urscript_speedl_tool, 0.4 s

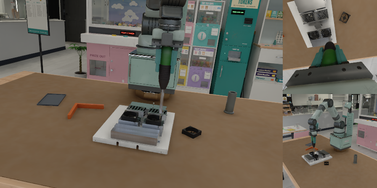R 88 161 728, 0 100 0, 98 0 -21, 37. Camera 428, 2 33 94, 100 -7 0

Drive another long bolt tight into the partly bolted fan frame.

speedl(in_tool([0.000, 0.000, 0.021, 0.00, 0.00, 0.00]), a=5)
rq_move(254)
